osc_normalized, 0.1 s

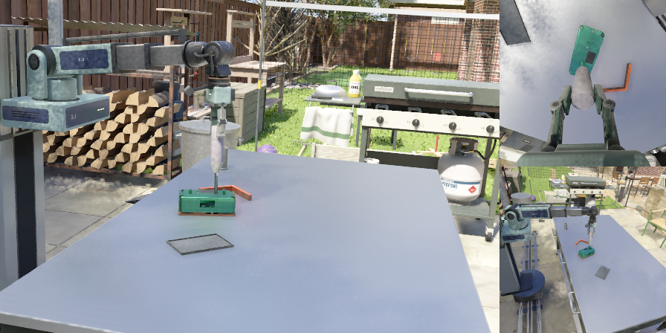R 693 -209 250, 2 0 -100, -61 79 -1, 37. Base. Camera 1143 -1906 555, -20 95 -23, 98 21 5

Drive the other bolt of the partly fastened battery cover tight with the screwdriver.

[-0.021, -0.008, 0.007, 0.012, -0.024, 0.000, 0.42, 0.000, 0.000, 0.000]
